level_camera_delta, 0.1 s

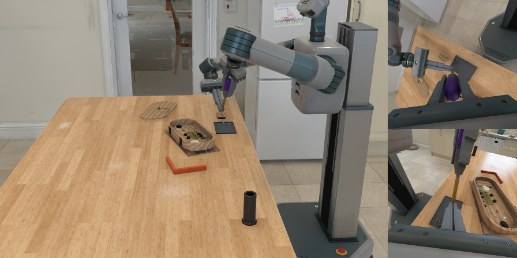R 124 710 2093, 23 62 -76, -96 0 -29, 1. L 146 600 2022, -11 86 49, 59 46 -66, 34. Base. Camera 1562, 0 36 93, 100 1 0

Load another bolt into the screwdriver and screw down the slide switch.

R500500499500500500502 L500500501501500500490 B500500500
